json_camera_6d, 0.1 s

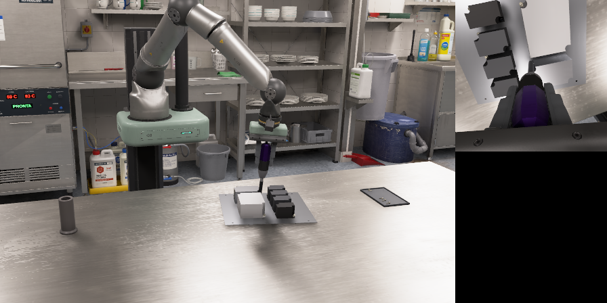R 113 31 1448, -9 93 36, -100 -8 -3, 31. Base. Camera 595, 2 -96 -29
{"arm": {"position": [0.113, 0.031, 1.448], "rotation": [0.001, 0.361, -0.932, -0.996, -0.084, -0.034], "gripper": 0.031}, "base": [0.000, 0.000, 0.000]}

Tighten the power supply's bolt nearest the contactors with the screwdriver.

{"arm": {"position": [0.112, 0.033, 1.450], "rotation": [0.002, 0.362, -0.932, -0.996, -0.086, -0.036], "gripper": 0.021}, "base": [0.000, 0.000, 0.000]}
